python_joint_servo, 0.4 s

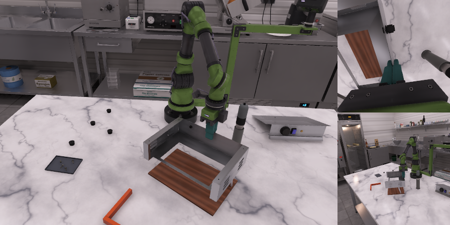R joints -19 8 0 118 -17 63 -53, 319 111 141, 0 0 -100, -82 57 0, 5. Camera 1017 -8 666, -85 -4 -53, -6 100 2
arm.servo_j([-0.331, 0.139, 0.005, 2.063, -0.300, 1.097, -0.919])
arm.gripper.move(0.005)

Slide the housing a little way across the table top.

arm.servo_j([-0.307, 0.062, -0.011, 2.153, -0.292, 1.085, -0.941])
arm.gripper.move(0.000)
